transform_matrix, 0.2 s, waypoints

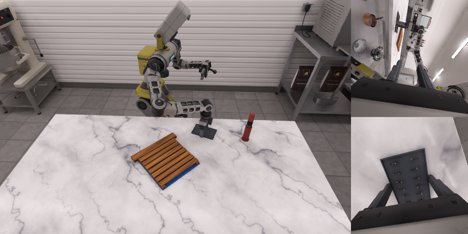R 439 -328 13, 0 0 -100, 11 99 0, 96. L 310 142 140, 0 -100 1, 0 1 100, 40. Base. Camera 585 -1324 987, -25 72 -65, 95 31 -1
right matrix: -0.993 0.115 -0.002 0.439 0.115 0.993 0.000 -0.328 0.002 0.000 -1.000 0.013; gripper: 0.096
left matrix: 1.000 -0.002 -0.002 0.310 -0.002 0.009 -1.000 0.142 0.002 1.000 0.009 0.140; gripper: 0.040
base: 0.000 0.000 0.000

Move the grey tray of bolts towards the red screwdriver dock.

right matrix: -0.993 0.116 -0.001 0.439 0.116 0.993 0.004 -0.328 0.002 0.004 -1.000 0.013; gripper: 0.110
